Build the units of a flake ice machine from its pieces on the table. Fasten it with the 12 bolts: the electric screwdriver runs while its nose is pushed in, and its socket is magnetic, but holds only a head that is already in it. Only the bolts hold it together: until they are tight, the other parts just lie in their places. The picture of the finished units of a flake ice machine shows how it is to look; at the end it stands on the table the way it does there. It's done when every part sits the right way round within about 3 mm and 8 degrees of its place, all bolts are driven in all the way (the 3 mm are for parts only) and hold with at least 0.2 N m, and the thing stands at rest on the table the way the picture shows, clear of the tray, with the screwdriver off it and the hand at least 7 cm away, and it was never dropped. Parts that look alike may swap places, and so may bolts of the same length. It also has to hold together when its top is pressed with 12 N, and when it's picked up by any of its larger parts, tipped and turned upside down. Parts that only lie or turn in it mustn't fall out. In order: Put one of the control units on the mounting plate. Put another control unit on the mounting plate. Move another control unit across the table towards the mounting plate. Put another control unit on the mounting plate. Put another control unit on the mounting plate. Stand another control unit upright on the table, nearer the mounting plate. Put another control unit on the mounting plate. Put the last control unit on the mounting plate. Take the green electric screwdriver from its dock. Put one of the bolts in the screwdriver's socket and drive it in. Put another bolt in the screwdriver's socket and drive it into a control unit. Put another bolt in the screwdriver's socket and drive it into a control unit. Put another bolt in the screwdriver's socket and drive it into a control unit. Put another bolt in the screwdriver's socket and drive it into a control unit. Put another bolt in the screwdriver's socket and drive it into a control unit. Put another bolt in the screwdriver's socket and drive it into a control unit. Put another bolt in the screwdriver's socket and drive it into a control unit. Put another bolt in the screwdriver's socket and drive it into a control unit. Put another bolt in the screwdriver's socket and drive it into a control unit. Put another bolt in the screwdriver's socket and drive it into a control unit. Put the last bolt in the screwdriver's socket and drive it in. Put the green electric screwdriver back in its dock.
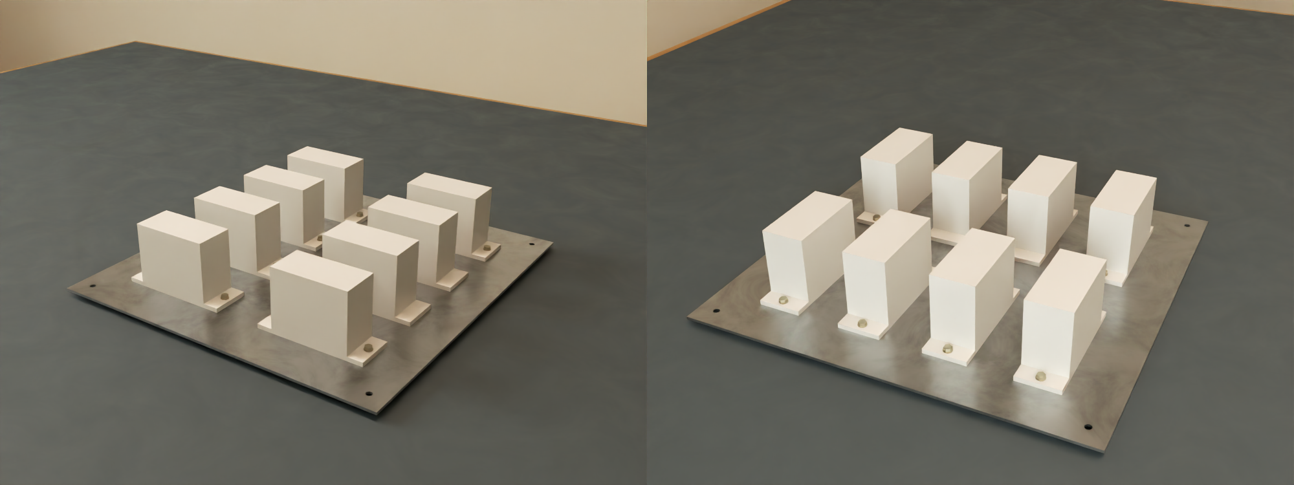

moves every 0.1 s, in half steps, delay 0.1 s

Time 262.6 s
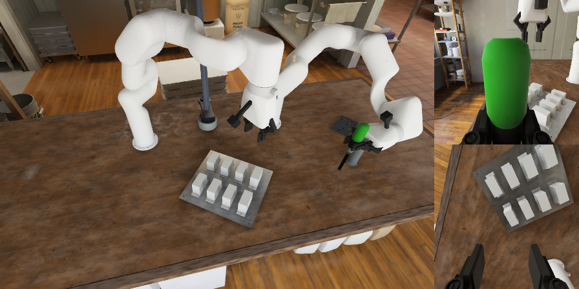C546 R530630389500600500441500581052e443587447 L612648393406495466466503594029e619596486

R501494489500508500500 L404510461500504500500
R501500494 L400510466500504500500
L398512470500504500500
L396514477500504500500
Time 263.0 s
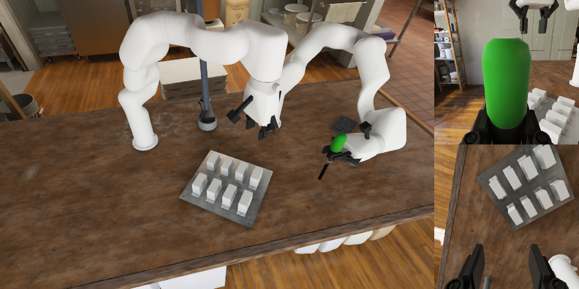C546 R531626386500600500446500584052e446589444 L591651384405495471470502595029e614593481

L394514481502504499500
L395514488
L394514494500502497500
L396516500502504496500
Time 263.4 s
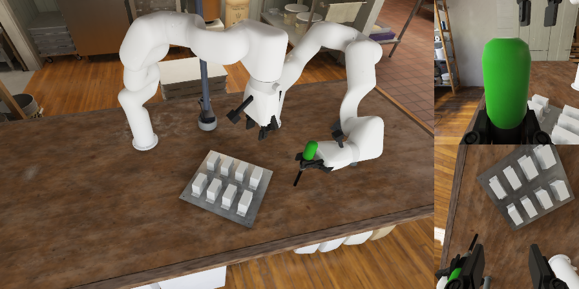C546 R531626386500600500446500584052e446589444 L568654379404495474474502596029e608591477

L395516508
L399516517503502498500
L408516521502502496500
L418514521502504496500
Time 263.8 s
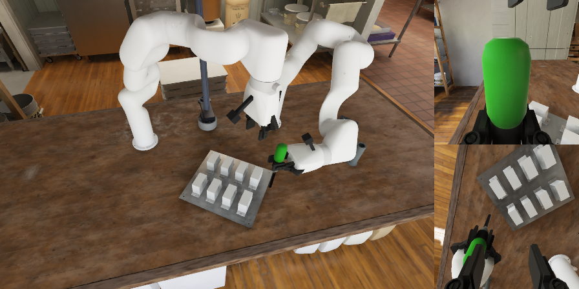C546 R531626386500600500446500584052e446589444 L545658381403497476476501597029e601588475

L431512518502502496500
L447510516
L463506511502502499500
L484502505
